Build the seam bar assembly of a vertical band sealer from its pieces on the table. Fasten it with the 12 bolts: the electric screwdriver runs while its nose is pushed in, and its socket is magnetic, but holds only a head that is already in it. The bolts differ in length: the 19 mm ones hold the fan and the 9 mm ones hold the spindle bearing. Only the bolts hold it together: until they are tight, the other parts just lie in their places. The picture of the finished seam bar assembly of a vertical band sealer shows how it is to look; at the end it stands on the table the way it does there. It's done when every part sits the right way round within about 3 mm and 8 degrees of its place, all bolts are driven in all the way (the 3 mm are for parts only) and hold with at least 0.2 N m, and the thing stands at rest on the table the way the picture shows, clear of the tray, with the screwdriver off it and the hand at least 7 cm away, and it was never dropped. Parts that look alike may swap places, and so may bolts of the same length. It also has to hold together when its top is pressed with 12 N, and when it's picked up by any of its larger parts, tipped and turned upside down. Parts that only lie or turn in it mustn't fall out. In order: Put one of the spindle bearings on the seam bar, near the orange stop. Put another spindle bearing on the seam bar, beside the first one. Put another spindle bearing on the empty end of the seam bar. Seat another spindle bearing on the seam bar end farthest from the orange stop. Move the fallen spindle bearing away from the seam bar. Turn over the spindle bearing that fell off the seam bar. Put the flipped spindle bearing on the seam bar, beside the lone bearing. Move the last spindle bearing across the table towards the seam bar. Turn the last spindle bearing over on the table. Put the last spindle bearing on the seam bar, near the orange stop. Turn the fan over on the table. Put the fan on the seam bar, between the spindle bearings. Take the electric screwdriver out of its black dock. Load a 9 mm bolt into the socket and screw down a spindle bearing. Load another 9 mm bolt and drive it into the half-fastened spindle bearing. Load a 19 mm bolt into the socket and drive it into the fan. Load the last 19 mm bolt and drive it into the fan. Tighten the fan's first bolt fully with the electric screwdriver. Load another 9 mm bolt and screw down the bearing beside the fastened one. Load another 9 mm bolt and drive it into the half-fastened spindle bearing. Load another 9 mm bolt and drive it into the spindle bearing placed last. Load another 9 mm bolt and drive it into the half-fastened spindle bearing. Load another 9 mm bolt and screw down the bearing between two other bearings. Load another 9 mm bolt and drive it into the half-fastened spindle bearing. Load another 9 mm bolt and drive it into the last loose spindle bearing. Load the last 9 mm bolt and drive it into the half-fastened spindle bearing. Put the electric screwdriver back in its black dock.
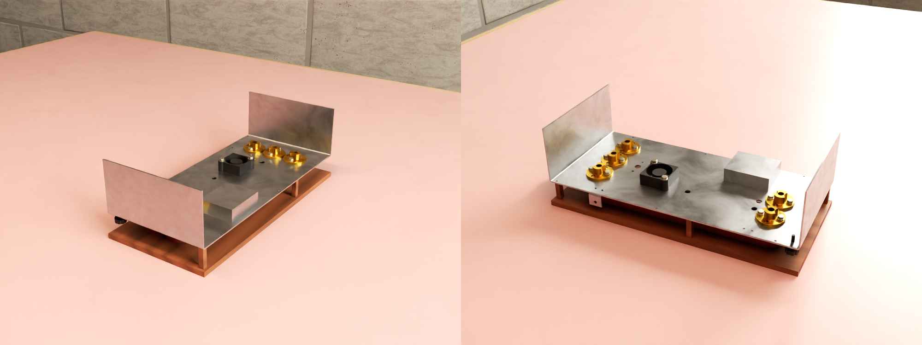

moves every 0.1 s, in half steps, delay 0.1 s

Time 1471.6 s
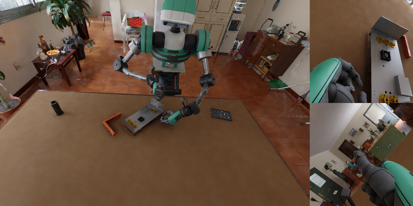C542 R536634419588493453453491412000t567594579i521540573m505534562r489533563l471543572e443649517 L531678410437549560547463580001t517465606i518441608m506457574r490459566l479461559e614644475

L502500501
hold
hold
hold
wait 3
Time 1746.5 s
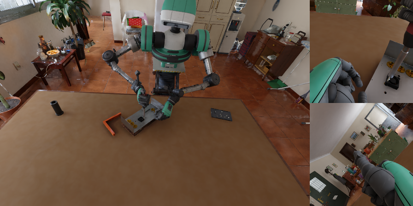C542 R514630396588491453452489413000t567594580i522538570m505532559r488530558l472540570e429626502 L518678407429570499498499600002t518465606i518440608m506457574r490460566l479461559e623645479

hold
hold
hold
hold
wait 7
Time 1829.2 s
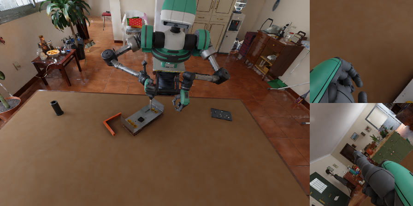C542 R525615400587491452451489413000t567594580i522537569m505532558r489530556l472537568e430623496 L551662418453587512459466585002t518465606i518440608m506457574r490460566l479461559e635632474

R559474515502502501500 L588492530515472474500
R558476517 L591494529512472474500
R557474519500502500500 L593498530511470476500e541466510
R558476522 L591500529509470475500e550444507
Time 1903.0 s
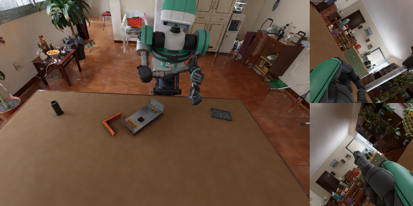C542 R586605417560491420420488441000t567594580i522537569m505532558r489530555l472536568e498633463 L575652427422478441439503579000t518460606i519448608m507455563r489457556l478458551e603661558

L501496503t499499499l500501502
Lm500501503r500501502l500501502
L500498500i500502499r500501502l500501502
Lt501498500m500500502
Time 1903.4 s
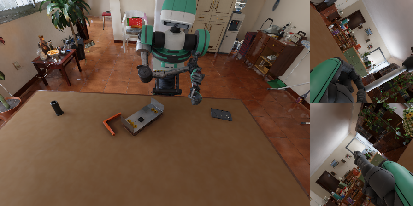C542 R586605417560491420420488441000t567594580i522537569m505532558r489529555l472536568e498633463 L576652427422478441439503579000t517461606i520448608m507456567r490459560l478460554e603661558

L500502500r500500502l501500501
L500504500m500500501l501500501
L499508502m500500501
L499510502l500500501
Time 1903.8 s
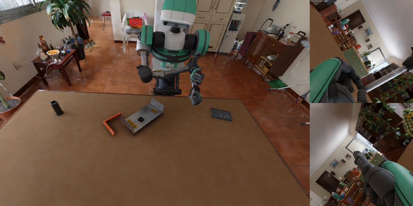C542 R586605416560491420420487441000t567594580i522537569m505532558r489530555l472536568e497633463 L576652427422478441439503579000t518461607i519448608m507457569r490459562l479460556e603661558

L500510500
L500508500m500500501
hold
L500502500
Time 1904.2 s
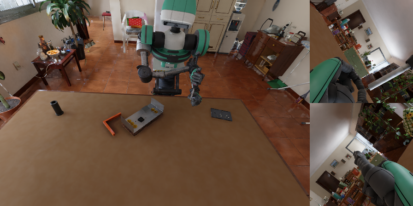C542 R586605417560491420420487441000t567594580i522537569m505532558r489530555l472536568e497633463 L575654427422478441439503579000t518461607i519448608m507457570r490459562l479460557e601661558

Lt499498499r500500501
L500500500
hold
hold
hold
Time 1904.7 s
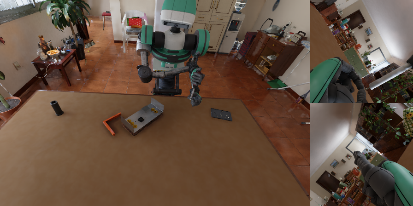C542 R586605417560491421420487441000t567594580i522537569m505532558r489530555l472536568e497633463 L575655427422478441439503579000t518461607i519448608m507457571r490459563l479460557e601661558

hold
hold
hold
Lt500498498
hold
Li500501499
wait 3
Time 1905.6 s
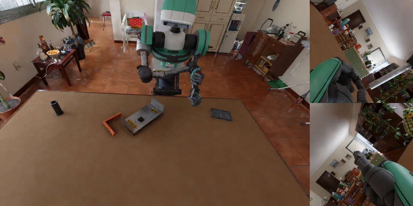C542 R586605417560491420420488441000t567594580i522537569m505532558r489530555l472536568e497633463 L575655427422478441439503579000t517460606i519447608m507457571r490459563l479460557e601661558

hold
hold
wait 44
Lt501499499
hold
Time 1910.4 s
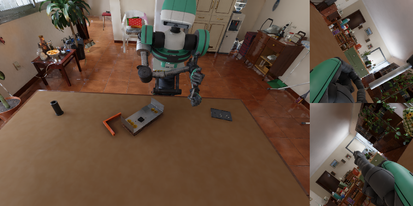C542 R586605416560491420420488441000t567594580i522537569m505532558r489530555l472536568e498633463 L575655427422478441439503579000t517460606i519447608m507457571r490459563l479460557e601661558

hold
hold
hold
hold
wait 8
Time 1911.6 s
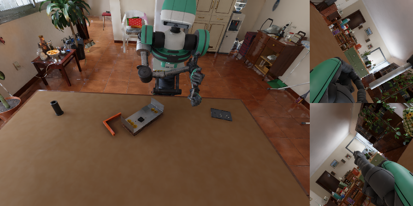C542 R586605417560491420420488441000t567594580i522537569m505532558r489529555l472536568e498633463 L575655427422478441439503579000t518461606i519448608m507457571r490459563l479460557e601661558

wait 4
Lt500499500
Lt500499500i500501500
Lt500501500i500499500
Lt500502500i500498500
Lt500503500i500497500
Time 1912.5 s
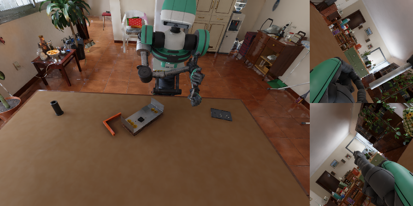C542 R586605416560491420420488441000t567594580i522537569m505532558r489530555l472536568e498633463 L575655427422478441439503579000t518461606i519448608m507457571r490459563l479460557e601661558

Lt500504500i499494500m500500501r500500501l500500501
Lt500502500m500500502r500500502
Lt500501500l500500502
R500496500 Lm499500502
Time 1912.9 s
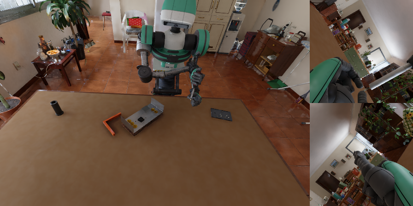C542 R586605417560491420420487441000t567594580i522537569m505532558r489530555l472536568e497633463 L575655427422478441439503579000t518465606i518442608m507457572r490459564l478460558e601661558

R500492500 Lr500501501
R499488502 Ll500501501
R499484502 Lm500500501
R499482502
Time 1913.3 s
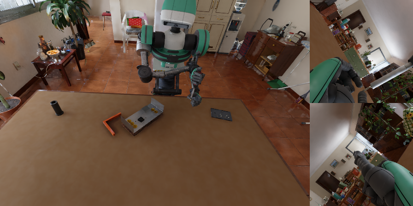C542 R586604416560491420420487441000t567594580i522537569m505532558r489530555l472536568e498633463 L575655427422478441439503579001t518465606i518441608m506457573r490460566l478461559e601661558

R502482501
R489486498e493514507 L492502497497506501500
R461494491502498501500 L478504490495520504500e542512470
R431502481502496501500 L465506484494534506500
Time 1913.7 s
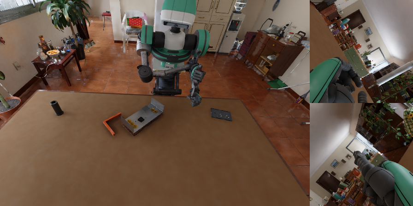C542 R586601417560491421420487441000t567594580i522537569m505532558r489530555l472536568e498633463 L575655427422478442440503580001t518465606i518441608m506457574r490460566l478461560e602661558

R411504475500494500500 L460508481494540506500
R403508472500494500500 L459508482494540506500
R399508471500494500500e387498521 L457508481493540503500
R399508471 L457508481494540501500
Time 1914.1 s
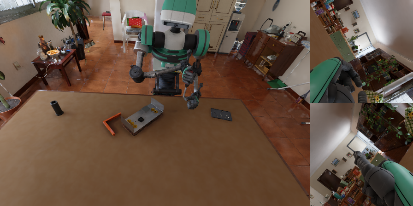C542 R570602412563492423422488438000t567594580i522537569m505532558r489530555l472536568e480635466 L567656424411472464461505592001t518465606i518441608m506457574r490460566l478461560e613665546

R397512470500496500500e387482536 L456506480498540496500
R398516469500494500500 L453508481500540493500
R399518471499494502500 L453508481499540490500
R402522474501494503500 L450510481500538486500
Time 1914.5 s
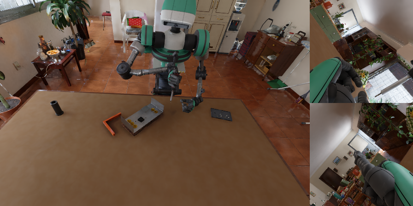C542 R550605406566491425425488435000t567594580i522537569m505532558r489530555l472536568e458633472 L558658421404472491488508599001t518465606i518441608m506457574r490460566l478461560e622665530

R404522475502494501500e412464557 L450508481502536479500
R403524472500494500500 L450510481503532473500
R402530474500494500500 L450512481504530472500
R402534474502494501500 L450512481504526469500
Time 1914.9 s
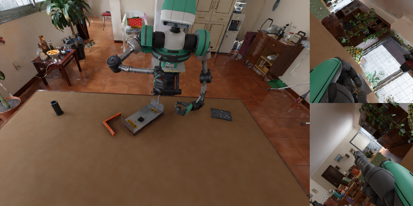C542 R530609400569491428428487432000t567594580i522537569m505532558r489530555l472536568e440626484 L547660418403484515515506599001t518465606i518441608m506457574r490460566l478461560e628661513

R400534474502494501500 L449512483504522464500
R404534475 L449512483504516462500
R417532476501496503500 L448514485502512461500e518452426
R440532482 L449514486500506460500
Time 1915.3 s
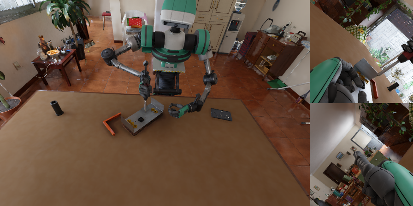C542 R511617395571491431430488430000t566594580i522537569m505532558r489530555l472536568e429620496 L537664415405505531531498595001t518465606i518441608m506457574r490460566l478461560e631655497

R466534490e493492510 L451516487499500458500
R488538497 L451516487498494460500
R497532501500500500500 L452516490496490459500
R502526501 L452518490493488460500
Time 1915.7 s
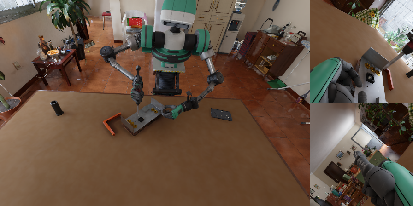C542 R502624392573492432431487429000t566594580i522537569m505532558r489530555l472536568e427618499 L527668412410530533531489595001t518465606i518441608m506457574r490460566l478461560e633644483

R502516501 L453516491491484463500
R502508501 L453518491488480468500
R501504503 L453516491484476470500
R501502503 L454516489480474472500
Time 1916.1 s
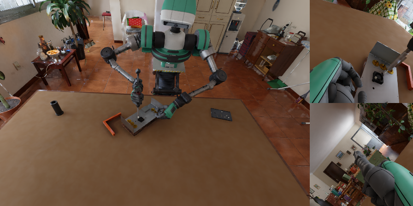C542 R503628392573491432431487428000t566594580i522537569m505532558r489530555l472536568e428620499 L518673410419554522518488598001t518465606i518441608m506457574r490460566l478461560e629636474

R501502503 L454516489480472472500
L462514492486476478500
L479506496492486487500
hold
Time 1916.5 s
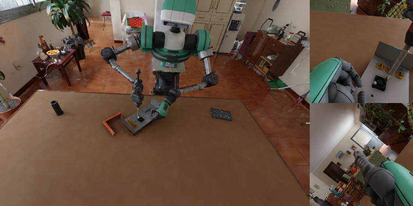C542 R503629392573491432431487429000t566594580i522537569m505532558r489530555l472536568e428620499 L509677407428569501500498600001t518465606i518441608m506457574r490460566l478461560e617644475

R502498501
hold
L500500500
hold
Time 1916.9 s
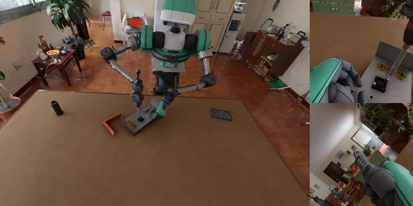C542 R503629392573491432431487428000t566594580i522537569m505532558r489530555l472536568e428620499 L509677407429571499498500600001t518465606i518441608m506457574r490460566l478461560e616644476

hold
hold
hold
hold
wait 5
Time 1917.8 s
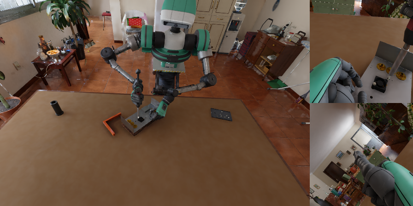C542 R503629392573491432431487428000t566594580i522537569m505532558r489530555l472536568e428620499 L509677407429571499498500600001t518465606i518441608m506457574r490460566l478461560e616644476

hold
hold
hold
hold
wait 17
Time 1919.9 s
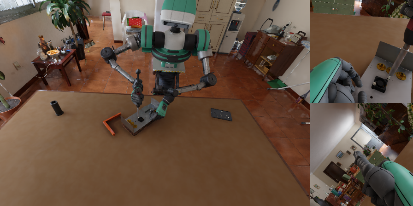C542 R503629392573491432431487428000t566594580i522537569m505532558r489530555l472536568e428620499 L509677407429571499498500600001t518465606i518441608m506457574r490460566l478461560e616644476

hold
hold
hold
hold
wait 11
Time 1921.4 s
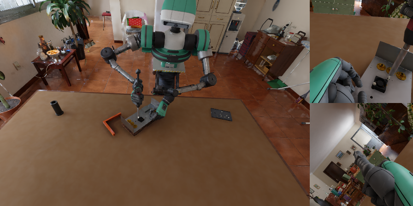C542 R503629392573491432431487428000t566594580i522537569m505532558r489530555l472536568e428620499 L509677407429571499498500600001t518465606i518441608m506457574r490460566l478461560e616644476

hold
hold
hold
hold
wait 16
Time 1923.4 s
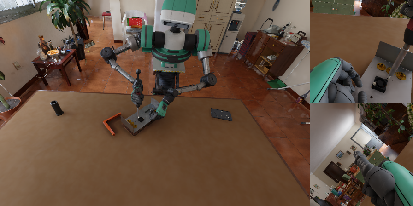C542 R503629392573491432431487428000t566594580i522537569m505532558r489530555l472536568e428620499 L509677407429571499498500600001t518465606i518441608m506457574r490460566l478461560e616644476

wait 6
R500502500
R501506498
R501506498
R501504498
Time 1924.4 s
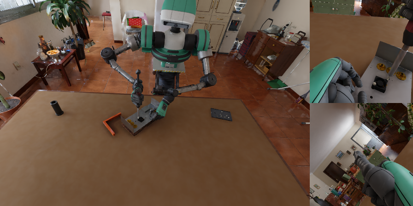C542 R503630392573491432431487428000t566594580i522537569m505532558r489530555l472536568e428620499 L509677407429571499498500600001t518465606i518441608m506457574r490460566l478461560e616644476

R500502500
R502502501
R502502501
R502504501
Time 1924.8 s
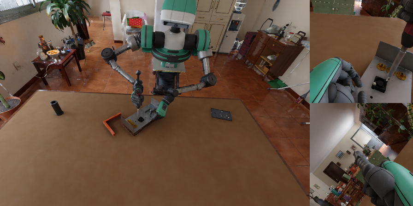C542 R503630392573491432431487428000t566594580i522537569m505532558r489530555l472536568e428621499 L509677407429571499498500600001t518465606i518441608m506457574r490460566l478461560e616644476

hold
R500502500
hold
hold
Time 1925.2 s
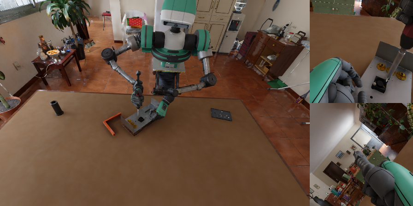C542 R503631392573491432431487429000t566594580i522537569m505532558r489530555l472536568e428621499 L509677407429571499498500600001t518465606i518441608m506457574r490460566l478461560e616644476

R501500503
hold
hold
hold
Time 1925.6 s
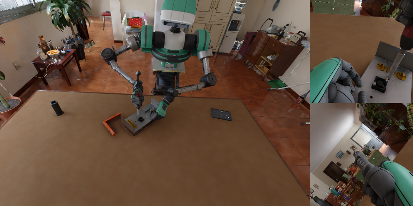C542 R503632392573491432431487428000t566594580i522537569m505532558r489530555l472536568e428621499 L509677407429571499498500600001t518465606i518441608m506457574r490460566l478461560e616644476

R500498500
hold
R502500501
R502504504
R501506506
R501506506
R499504504
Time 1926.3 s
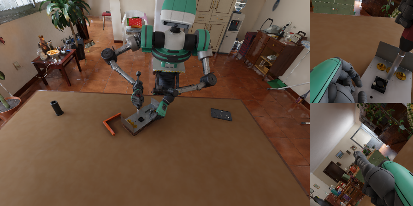C542 R503632392573491432431487428000t566594580i522537569m505532558r489530555l472536568e428622499 L509677407429571499498500600001t518465606i518441608m506457574r490460566l478461560e616644476

R501504503
R500502500
R501502498
R501502498
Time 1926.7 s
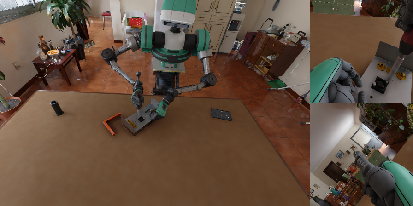C542 R503634393573492432431487428000t566594580i522537569m505532558r489530555l472536568e428622499 L509677407429571499498500600001t518465606i518441608m506457574r490460566l478461560e616644476

hold
hold
hold
hold
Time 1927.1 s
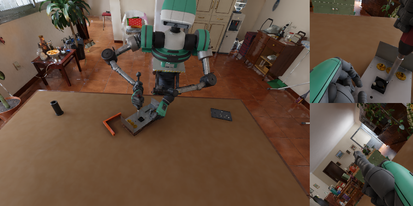C542 R503634392573492432431487428000t566594580i522537569m505532558r489530555l472536568e429622499 L509677407429571499498500600001t518465606i518441608m506457574r490460566l478461560e616644476

hold
hold
hold
hold
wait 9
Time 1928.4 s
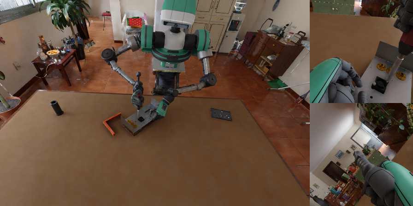C542 R503634392573492432431487428000t566594580i522537569m505532558r489530555l472536568e429622499 L509677407429571499498500600001t518465606i518441608m506457574r490460566l478461560e616644476

hold
hold
hold
hold
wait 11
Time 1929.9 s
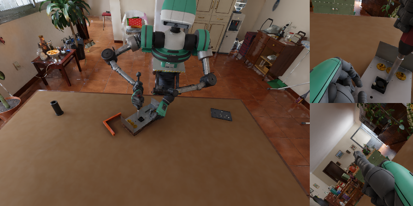C542 R503634392573492432431487428000t566594580i522537569m505532558r489530555l472536568e429622499 L509677407429571499498500600001t518465606i518441608m506457574r490460566l478461560e616644476

hold
hold
hold
hold
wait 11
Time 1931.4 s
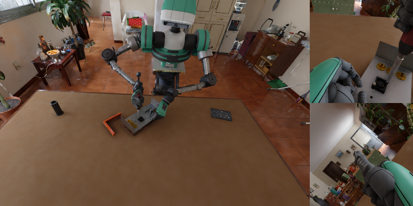C542 R503634392573492432431487428000t566594580i522537569m505532558r489530555l472536568e429622499 L509677407429571499498500600001t518465606i518441608m506457574r490460566l478461560e616644476

hold
hold
hold
hold
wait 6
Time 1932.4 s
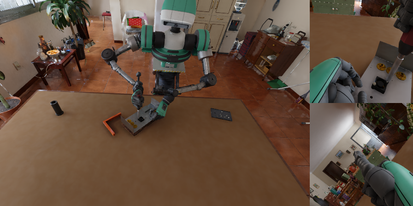C542 R503634392573492432431487428000t566594580i522537569m505532558r489530555l472536568e429622499 L509677407429571499498500600001t518465606i518441608m506457574r490460566l478461560e616644476

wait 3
R502502501
R502504501
R501508498
R501510498
R498512499
R498512499
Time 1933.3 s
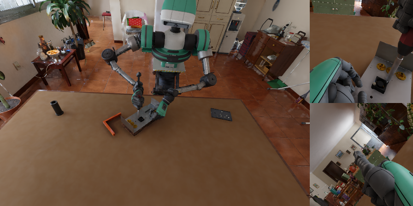C542 R503635392573492432431487428000t566594580i522537569m505532558r489530555l472536568e429623499 L509677407429571499498500600001t518465606i518441608m506457574r490460566l478461560e616644476

hold
hold
hold
hold
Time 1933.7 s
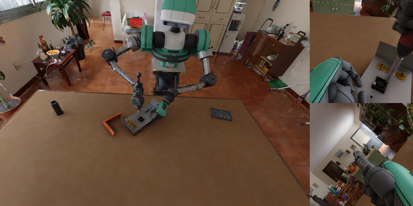C542 R503635392573493432431487428000t566594580i522537569m505532558r489530555l472536568e429623499 L509677407429571499498500600001t518465606i518441608m506457574r490460566l478461560e616644476

hold
hold
hold
hold
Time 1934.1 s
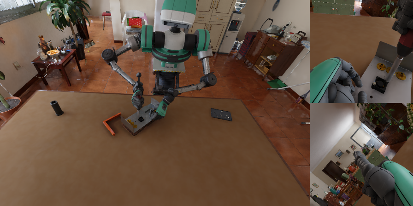C542 R503635392573493432431487428000t566594580i522537569m505532558r489530555l472536568e429623499 L509677407429571499498500600001t518465606i518441608m506457574r490460566l478461560e616644476

hold
hold
hold
hold
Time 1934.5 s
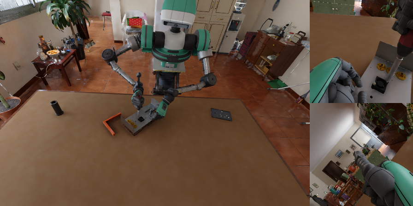C542 R503635392573493432431487428000t566594580i522537569m505532558r489530555l472536568e429623499 L509677407429571499498500600001t518465606i518441608m506457574r490460566l478461560e616644476

hold
hold
hold
hold
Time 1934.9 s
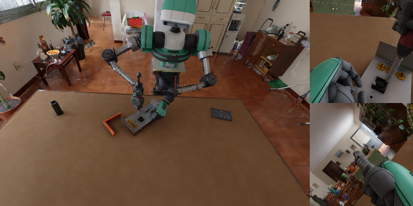C542 R503635392573493432431487428000t566594580i522537569m505532558r489530555l472536568e429623499 L509677407429571499498500600001t518465606i518441608m506457574r490460566l478461560e616644476

hold
hold
hold
hold
